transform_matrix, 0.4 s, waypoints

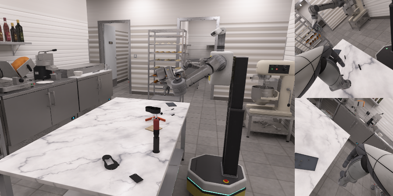R 484 -542 1028, 0 0 -100, 100 7 0, 3, tips 17 36 122, 18 65 124, 7 47 80, -11 43 71. L 492 110 1006, 0 -3 -100, 21 98 -3, 28, tips 14 -20 134, 16 -82 135, 7 -47 81, -11 -44 71. Base. Camera 139 1915 1424, 28 -93 -24, -96 -29 0
right matrix: -0.067 0.998 0.000 0.484 0.998 0.067 0.000 -0.542 0.000 0.000 -1.000 1.028; gripper: 0.003; thumb: 0.017 0.036 0.122; index: 0.018 0.065 0.124; middle: 0.007 0.047 0.080; ring: -0.011 0.043 0.071
left matrix: -0.977 0.212 0.004 0.492 0.212 0.977 -0.027 0.110 -0.009 -0.026 -1.000 1.006; gripper: 0.028; thumb: 0.014 -0.020 0.134; index: 0.016 -0.082 0.135; middle: 0.007 -0.047 0.081; ring: -0.011 -0.044 0.071
base: 0.000 0.000 0.000

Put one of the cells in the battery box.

right matrix: -0.067 0.998 0.001 0.484 0.998 0.067 0.001 -0.542 0.001 0.001 -1.000 1.028; middle: 0.007 0.047 0.079
left matrix: -0.961 0.275 0.006 0.513 0.275 0.961 -0.032 -0.039 -0.014 -0.029 -0.999 0.955; gripper: 0.029; thumb: 0.013 -0.020 0.134; middle: 0.007 -0.047 0.080
